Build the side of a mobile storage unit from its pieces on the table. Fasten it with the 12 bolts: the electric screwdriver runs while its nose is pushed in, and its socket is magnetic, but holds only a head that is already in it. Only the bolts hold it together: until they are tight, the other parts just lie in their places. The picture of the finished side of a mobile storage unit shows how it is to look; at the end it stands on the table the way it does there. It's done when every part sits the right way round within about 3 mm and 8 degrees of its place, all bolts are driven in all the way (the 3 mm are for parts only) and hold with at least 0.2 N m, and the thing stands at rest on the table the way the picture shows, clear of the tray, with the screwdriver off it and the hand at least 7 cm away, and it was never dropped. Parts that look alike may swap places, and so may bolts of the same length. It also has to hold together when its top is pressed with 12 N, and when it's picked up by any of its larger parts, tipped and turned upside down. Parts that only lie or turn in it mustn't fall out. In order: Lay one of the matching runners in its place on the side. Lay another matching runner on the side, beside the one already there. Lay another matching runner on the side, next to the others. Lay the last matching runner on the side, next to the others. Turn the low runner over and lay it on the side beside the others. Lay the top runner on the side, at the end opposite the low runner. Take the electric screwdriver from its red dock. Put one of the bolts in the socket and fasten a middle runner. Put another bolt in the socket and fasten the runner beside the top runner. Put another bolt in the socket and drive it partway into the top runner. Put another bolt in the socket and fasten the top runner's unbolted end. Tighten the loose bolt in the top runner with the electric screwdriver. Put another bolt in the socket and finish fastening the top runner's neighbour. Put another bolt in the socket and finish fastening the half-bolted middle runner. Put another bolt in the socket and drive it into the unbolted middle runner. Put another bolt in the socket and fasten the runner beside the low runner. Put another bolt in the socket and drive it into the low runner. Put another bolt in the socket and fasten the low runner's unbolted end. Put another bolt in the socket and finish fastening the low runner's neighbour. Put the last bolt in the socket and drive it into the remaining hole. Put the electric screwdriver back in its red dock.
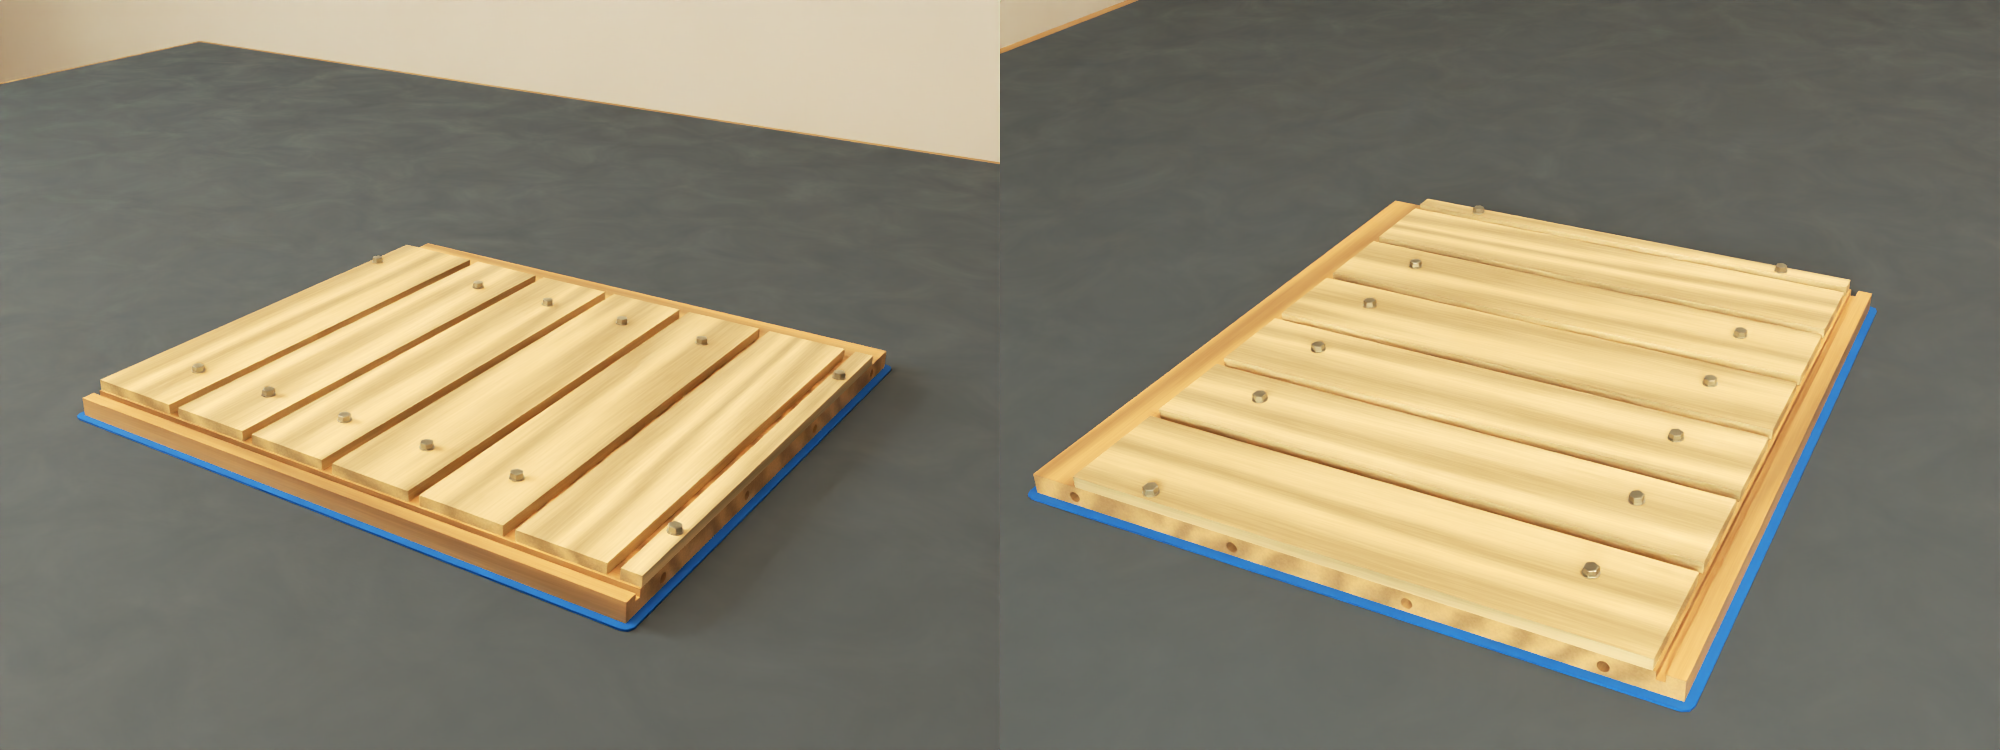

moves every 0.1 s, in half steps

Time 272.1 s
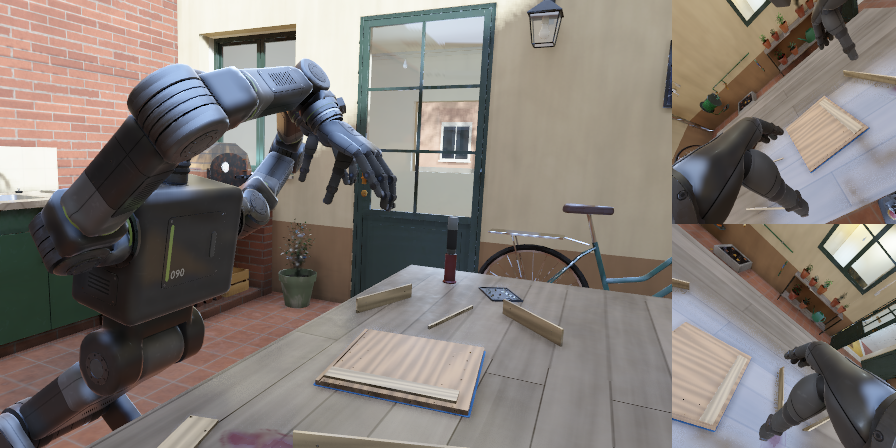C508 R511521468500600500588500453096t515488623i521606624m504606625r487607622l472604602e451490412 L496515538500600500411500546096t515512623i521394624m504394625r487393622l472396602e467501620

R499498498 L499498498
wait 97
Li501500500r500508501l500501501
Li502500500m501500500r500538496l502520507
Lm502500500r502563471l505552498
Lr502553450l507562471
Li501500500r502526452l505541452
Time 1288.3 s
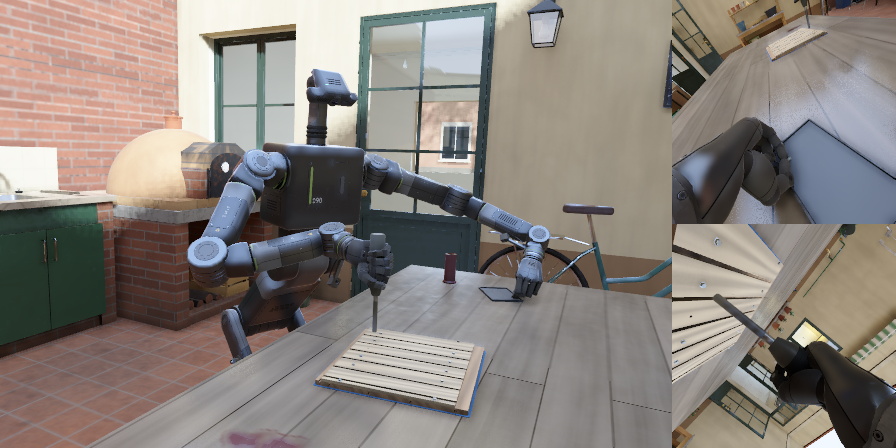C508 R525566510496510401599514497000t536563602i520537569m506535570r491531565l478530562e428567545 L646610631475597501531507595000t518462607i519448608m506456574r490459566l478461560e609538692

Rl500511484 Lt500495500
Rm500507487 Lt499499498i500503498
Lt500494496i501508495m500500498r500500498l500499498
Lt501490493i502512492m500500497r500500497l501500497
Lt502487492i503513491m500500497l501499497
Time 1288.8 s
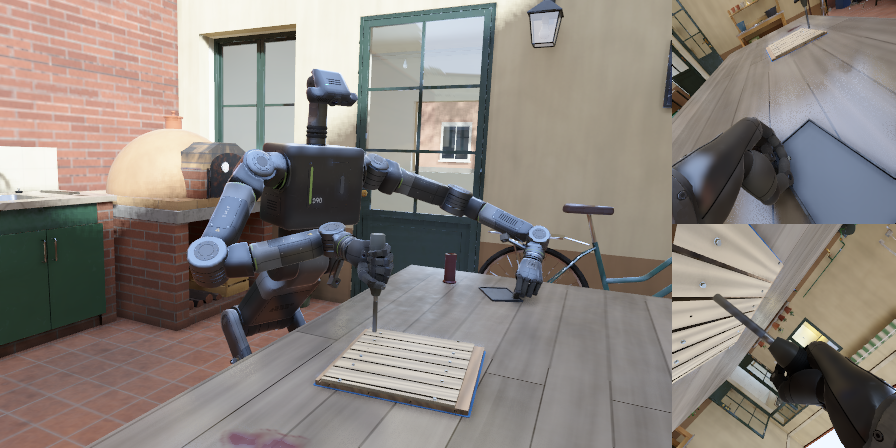C508 R525566510496510401599514497000t536563602i520537569m506535570r491531565l479530562e428567545 L646610631475597501531507595000t518461606i519448608m506456572r490459564l479461558e609538692

Lm500500497r500500497l501499497
Lm500500497r500500497
Lm500500497l500500498
Lm500500497r500500497l500500498
Ri500510487 Lm500500497l500500498
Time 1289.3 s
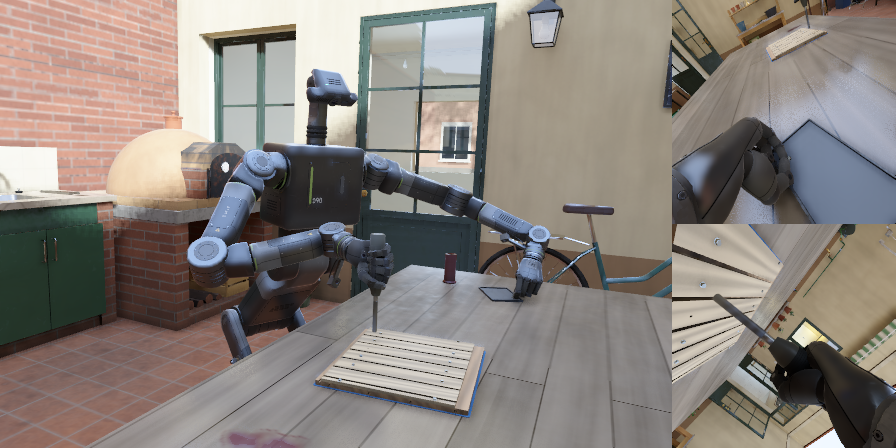C508 R525566510496510401599514497000t536563602i520537569m506535570r491531565l479530562e428567545 L646610631475597501531507595000t518461606i519448608m506456567r491459560l479460554e609538692

Lm500500497r499500497l500499498
Lm500500497l500499498
Ri501510487 Lr500499498
Rl499511485 Lm500499498l500499499
Rr498512489
Lr499499499
R504492503504500498500 L496490500
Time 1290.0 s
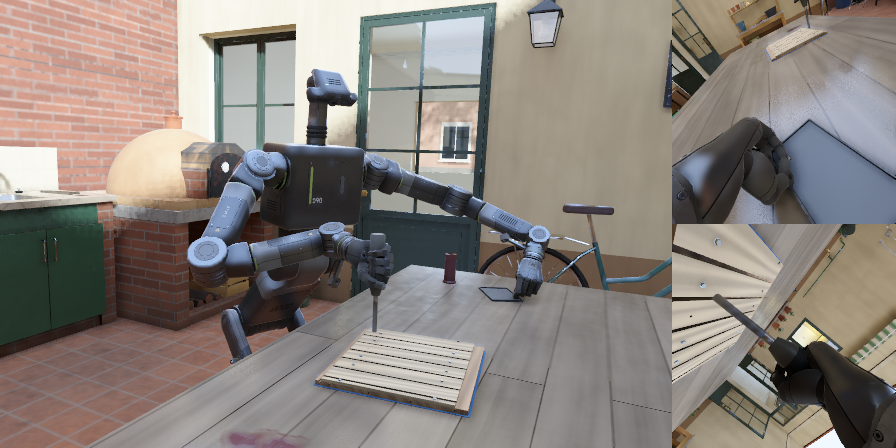C508 R525566510496510401599514497000t535564602i519537569m506535570r491531565l478530562e428567545 L646610631475597501531507595000t518461606i519448608m506455563r490458557l478458551e609538692

R516482506508500498500 L496474500r499499499
R531482509516498497500m500507487 L489462492502496504500r500499499
R546492513526496494500 L476462478507486510500
R559502516531496491500 L459468457514476520500
R567504519535496490500 L447474441520464528500t501488492
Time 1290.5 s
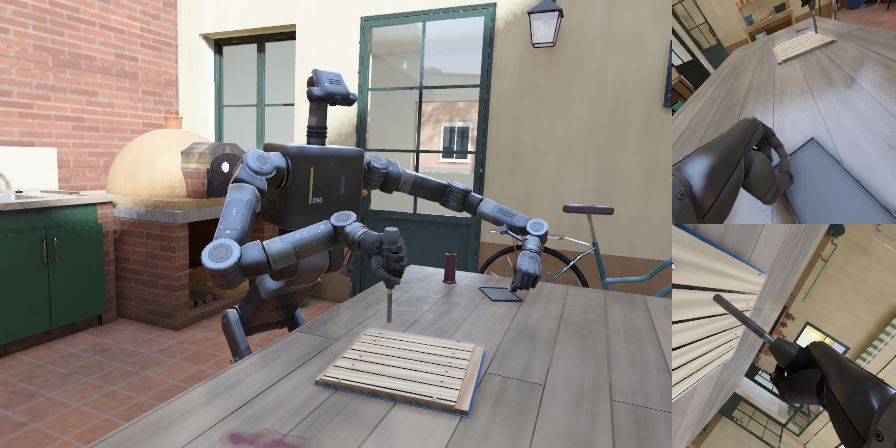C508 R535565513498525403600510501000t535564602i519537569m505535570r491531565l478530562e439568544 L641603626467594504521504598000t518461606i519448608m506455563r490457556l478458551e610535695

R571506519535496490500 L439478430523458533500
R572506516535494490500i502510487 L436480429524456535500
R570506517535494490500r499512489 L436480427524456535500e506494481
R570504520535494490500 L434482428526456534500
R568504520535496490500 L435482429525456532500
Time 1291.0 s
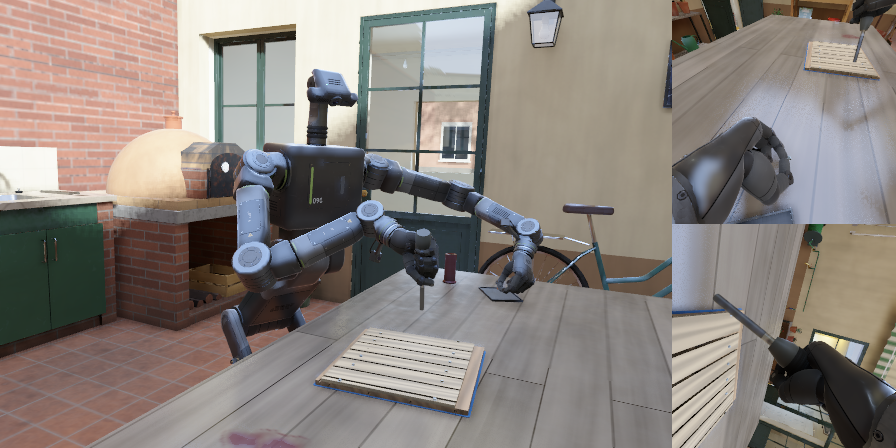C508 R555569517505553416600500506000t535564602i520536569m505535570r491531565l478530562e457569546 L624598608438579505485483597000t518461606i519449608m506455563r490457556l478458551e611534691

R567504519535496490500 L435480429524456535500
R566504517535494490500 L436480431524456535500
R568506516535494490500i501510487 L431480431524456535500e505494473
R571506514535494490500 L429482432526456534500
R571506514533496491500 L432484433525456532500
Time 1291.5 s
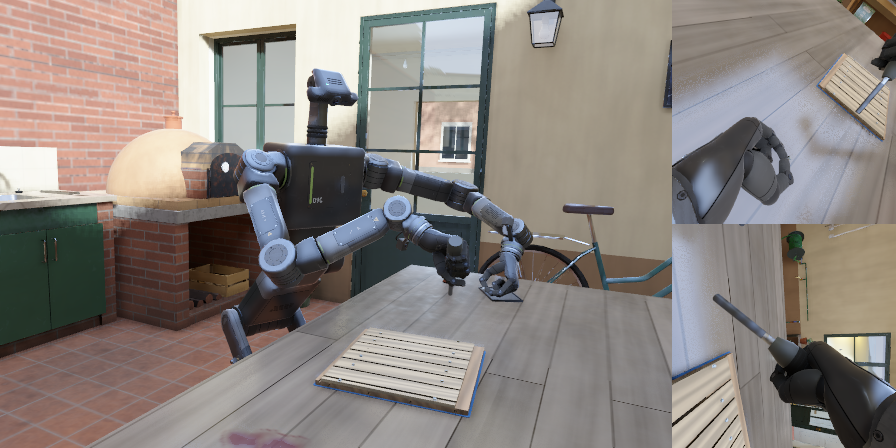C508 R574572522513576436599490509000t535564602i520536569m505535570r491531565l478530562e472567549 L606593589418556491460454579000t518461606i519449608m506455563r490457556l478458551e612533684

R566508517531496491500 L433488435525456532500
R555510522527496491500 L431486436524456535500
R536512525517496494500l500511485 L443486452518466527500
R519512526507498497500 L469490477509482514500
R510514529r499512488 L491496495504494503500
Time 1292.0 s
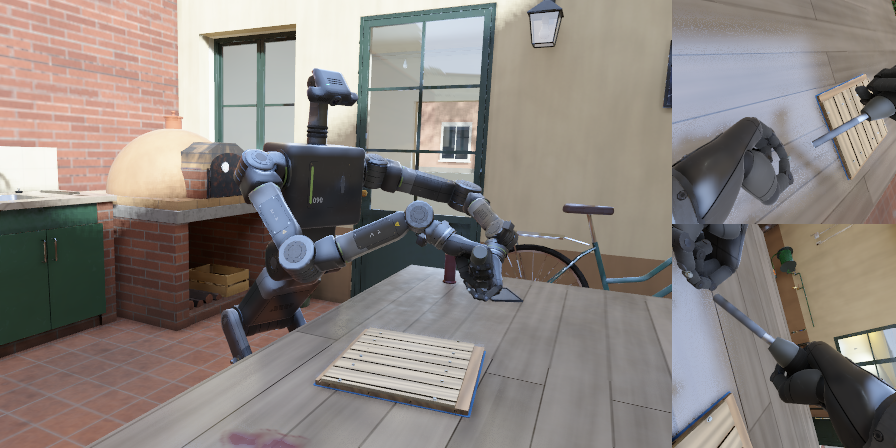C508 R587576528519586452598483508000t535564602i520537569m505535570r491531565l479530562e482566554 L592590575412538472453431555000t518461606i519449608m506455563r490457556l478458551e613533678

R506516530
R504512522
R501502511
hold
hold
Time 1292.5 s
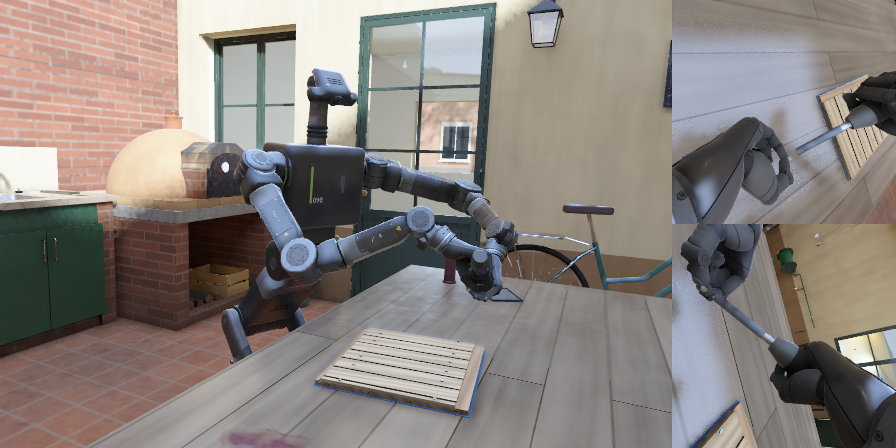C508 R589579533519586452598483509000t535564602i520536569m505535570r491531565l479530562e483567556 L592590575412538472453431554000t518461606i519449608m506455563r490457556l478458551e613533677

hold
hold
hold
Rr498512489
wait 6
Lt501488493
hold
hold
R496496502i501510486
hold
Rl499511485
hold
hold
Rr499513489
hold
hold
R495496504
R494498510
R494502514i501510487
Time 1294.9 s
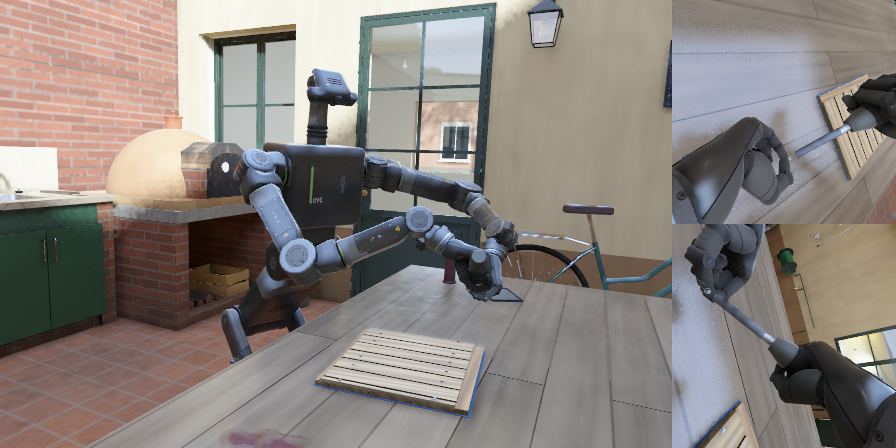C508 R588580534519585452598483509000t535564602i520536569m505535570r491531565l478530562e482568556 L592590575412538472453431554000t518461606i519449608m506455563r490457556l478458551e613533678

R496504515
R499502512 L498496501
hold
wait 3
R498494501
R498492501
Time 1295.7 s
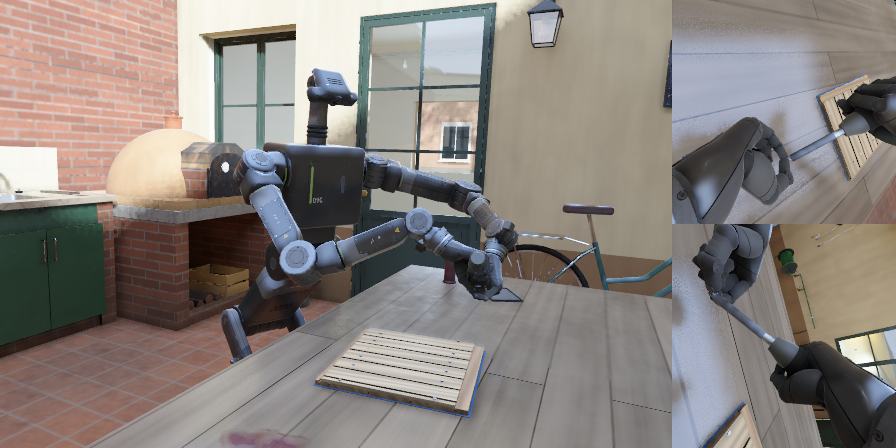C508 R588581535519586452598483509000t535564602i520536569m505535570r491531565l478530562e482569557 L592590575412538472453431554000t518461606i519449608m506455563r490457556l478458551e613533678

R499490503
hold
Li503513490
hold
hold
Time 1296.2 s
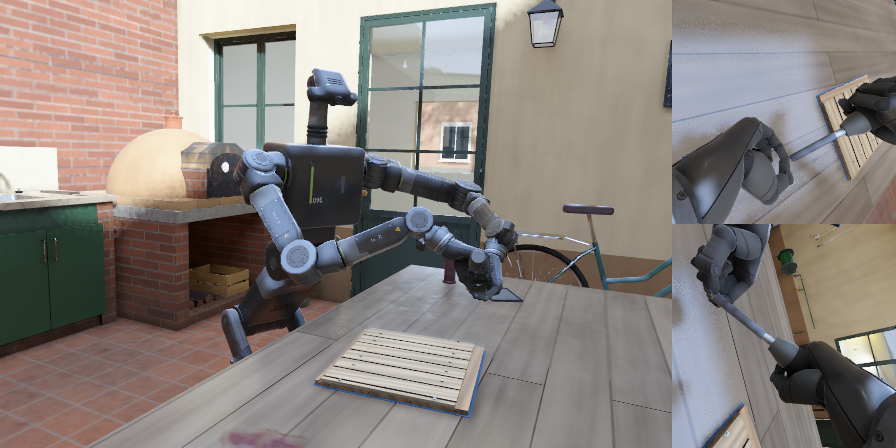C508 R589580536519585452598483509000t535564602i520536569m505535570r491531565l478530562e483569557 L592590575412538472453431554000t518461606i519449608m506455563r490457556l478458551e613533678

hold
R498498501
R499500503
R499504507
R498504510
R497504512
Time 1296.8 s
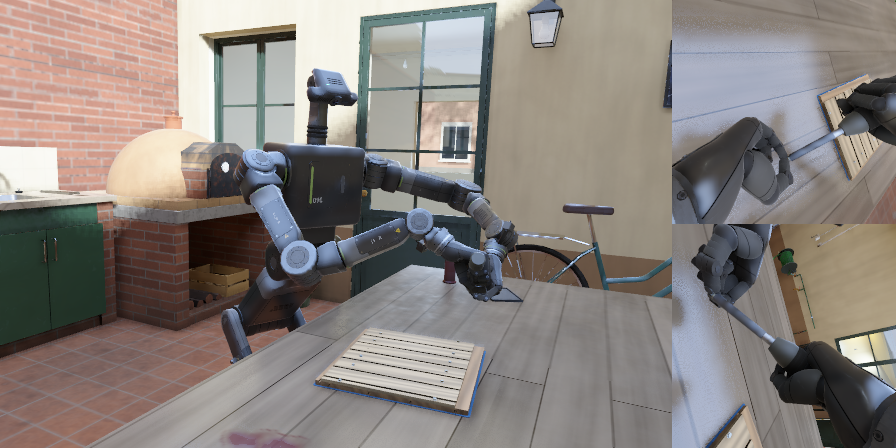C508 R589581536519586452598483508000t535564602i520536569m505535570r491531565l478530562e483569558 L592590575412539472453431554000t518461606i519449608m506455563r490457556l478458551e613533678

R496504511
R498502510l500511485
R498502510
hold
R501502511
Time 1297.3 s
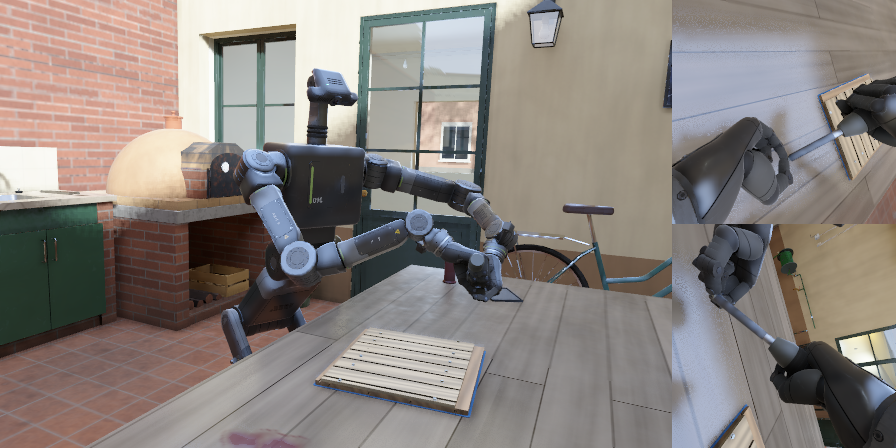C508 R589582537519586452598482508000t535564602i520536569m505535570r491531565l479530562e482570558 L592590575412539472453430554000t517461606i519449608m506455563r490457556l478458551e613533678

hold
R499502512
hold
R499502512r498512489
R500504513
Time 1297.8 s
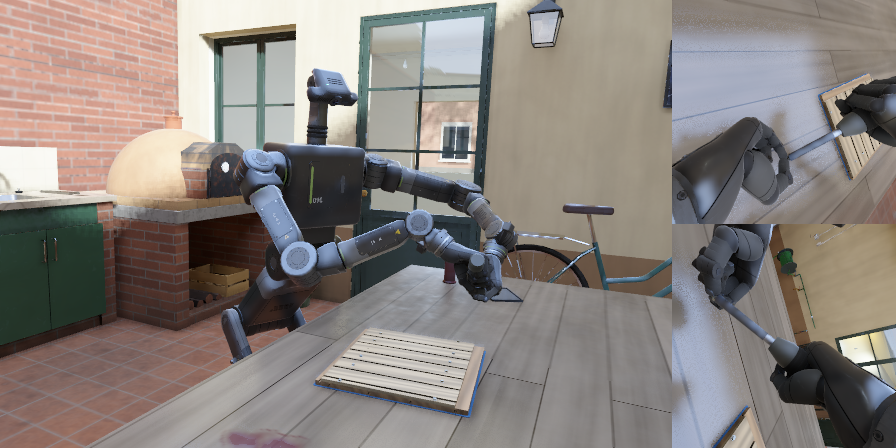C508 R589582537519586453598482508000t535564602i520536569m505535570r491531565l479530562e483570559 L592590576412539472453430554000t517461606i519449608m506455563r490457556l478458551e613533678

R500506513
R500506513
L497488493
R498500510
R496494502
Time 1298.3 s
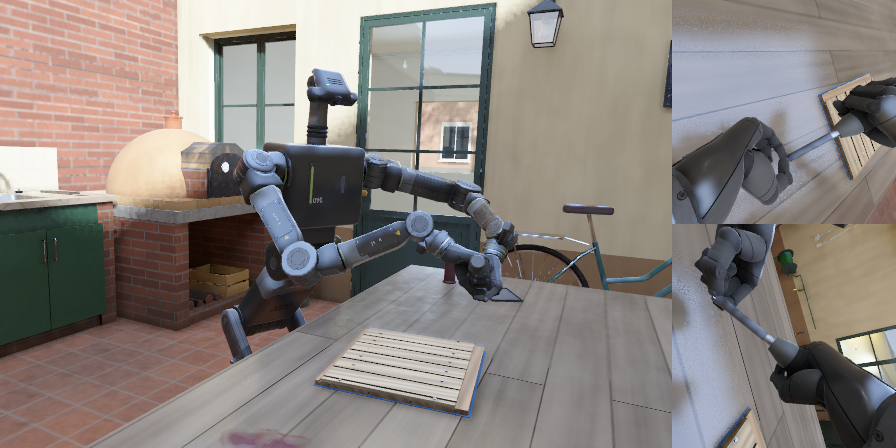C508 R589583538520586453598482508000t535564602i520536569m505535570r491531565l478530562e483570559 L592590576412539472453430554000t517460606i519448608m506455563r490457556l478458551e613533678

R496488495
R496486495
R495488498
hold
hold
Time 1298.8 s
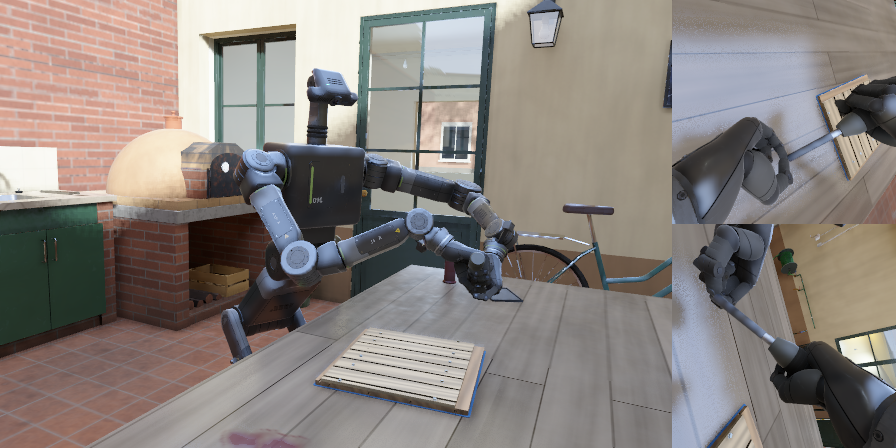C508 R589581536519586452598483508000t535564602i520536569m505535570r491531565l479530562e483569558 L592589575412538472453431554000t517460606i519448608m506455563r490457556l478458551e613533678

Rr499512489
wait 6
Ri502510487
hold
hold
L497498499t501492496i502509494
R497494499i501510487 Lt500498499i500502499
R496492497l499511485 Lt500501500i500499500
R495490494 Lt500502500i500498500
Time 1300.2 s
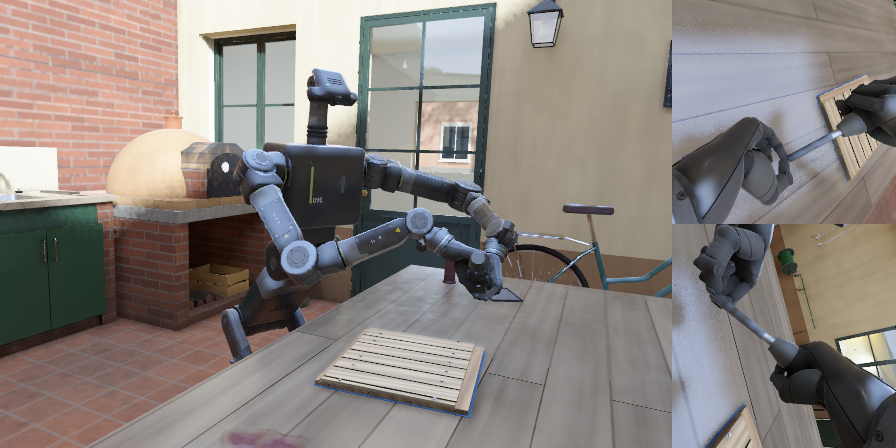C508 R589581536519585452598483509000t536563602i520536569m505535570r491531565l478530562e483569558 L592590575412538472453431554000t517461606i519448608m506455563r490457556l478458551e613533678

R495486489 Lt500502500i500497500
R495484485 Lt500503500i500497500
R488482479498500501500 L500496504t500506501i499492500m500501503r500501502l500501501
R472480469492502502500 L510492515t500505500m500501507r500503503l500500503e503490510
R453476463487502504500 L525480524t500502500m500502507r500502506l500501504
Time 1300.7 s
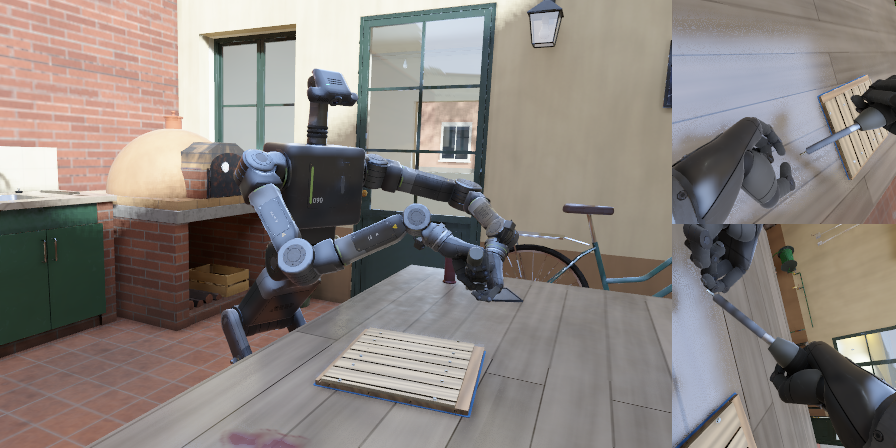C508 R585577530518584448598484509000t536563602i520536569m505535570r491531565l478530562e481568555 L594589576412538472453431554004t517467607i518439608m506456568r490459558l478459553e613532678

R434478461477504507500 L545452520i500499500m500500506r500501504
R422478462469504509500 L558428514m500500502r500500503l501502505
R415482463465504510500e434502470 L561416511m500500502r500500502
R413480462465504510500 L556416510m500500502r500500502
R413480462465506510500 L554414510r500500502l500500502
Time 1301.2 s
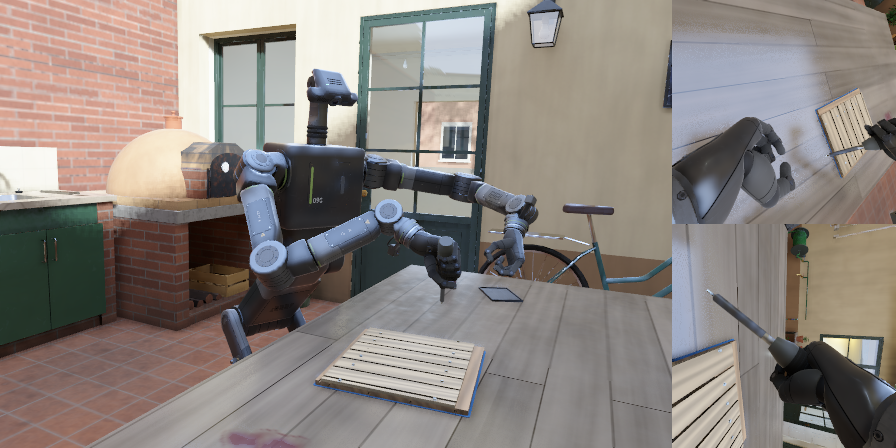C508 R564572519510566426599494509000t536563602i520536569m505535570r491531565l478530562e465569548 L609570580412539472452431554004t517467607i518439608m506457572r490460563l479461559e614526682

R412480465465506510500 L545422509m500500502r500500502
R411482463465506510500 L526452507r500500502
R410484461465506510500
R414486460465506510500 Lr500500501
R414486460465506510500
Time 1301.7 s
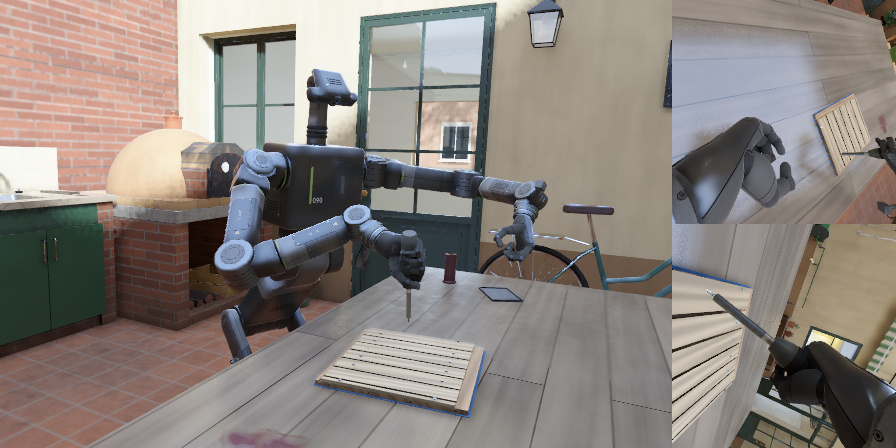C508 R542567508502539408600505504000t536563602i520536569m505535569r491531565l478530562e445568544 L614562581412538472453431554004t517467607i518439608m506457574r490460566l479461560e614523681

R413484462465506510500 L497498499
R414486464465506510500
R423488469467504509500
R437498475473504509500i501510487e439484503
R460512486485504505500
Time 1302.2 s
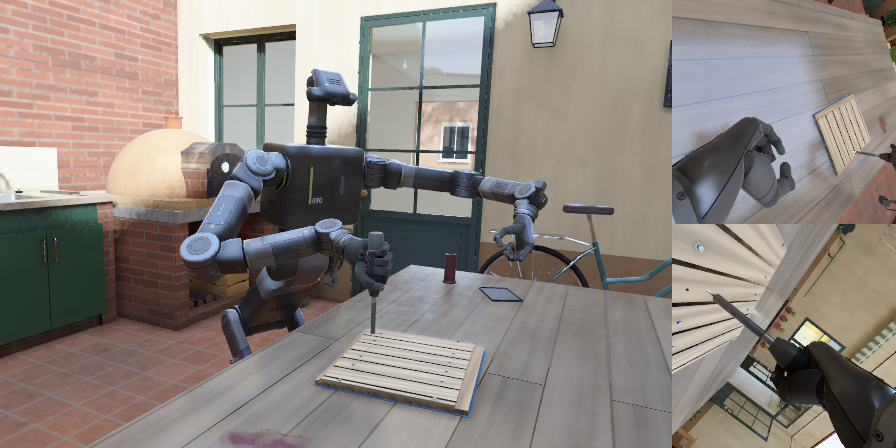C508 R522564500496511401599514497000t536563602i520536569m505535569r491531565l478530562e425564544 L614562581412538472453431554004t517467607i518439608m506457574r490460566l479461560e614523681

R480520496l500511485
R493512499
hold
R498498501m500508488
hold
hold
